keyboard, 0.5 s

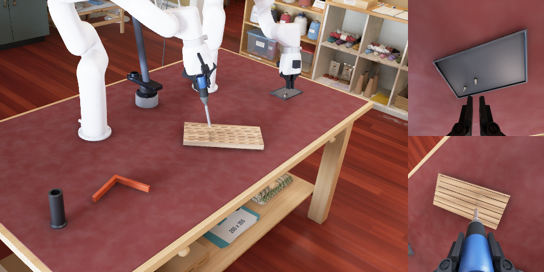R 44 684 1561, 25 97 -2, -92 23 -30, 35. L 480 849 2001, 9 97 -20, 91 0 42, 10. Camera 915, 4 51 86, 100 -8 0

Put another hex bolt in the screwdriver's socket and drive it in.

R> x34 L> a1 f10 w1 q1
